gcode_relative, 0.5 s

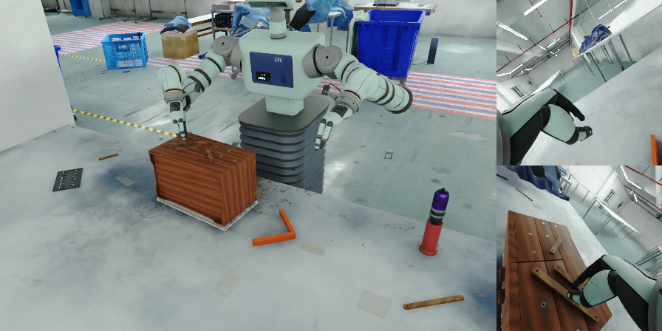R 570 -81 229, -7 12 -99, 86 50 0, 1, tips 13 30 104, 13 50 105, 6 36 62. L 605 400 316, 30 -24 -92, -95 -7 -29, 6, tips 13 -26 104, 13 -52 105, 5 -36 62. Base. Camera 1434 701 750, -74 -46 -49, -51 86 -4

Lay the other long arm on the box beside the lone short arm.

T1 G91 G1 X1.7 Y0.8 Z21.0 A0.0 B0.0 C0.0 S1.8
T1 M100 (thumb) 0.1 -4.8 1.3
T1 M100 (index) 0.3 3.0 1.2
T1 M100 (middle) -1.0 0.0 1.7
T2 G91 G1 X0.0 Y0.0 Z0.0 A0.0 B0.0 C0.0 S5.2
